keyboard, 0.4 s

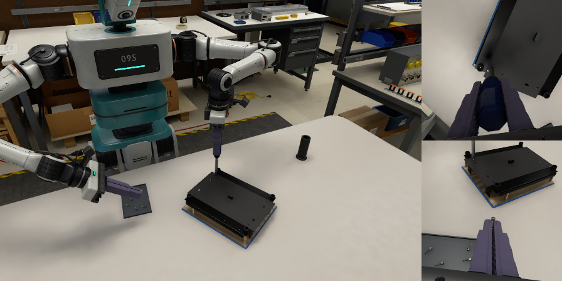R -222 668 668, 77 59 24, 29 1 -96, 2. L 35 603 831, 0 100 -1, -8 -1 -100, 29. Base. Camera 782, 1 57 82, 100 -2 0

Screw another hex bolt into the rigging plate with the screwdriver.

R> d20 r24 s19 i4 e1 l15 x1 L> f1 w1 x29
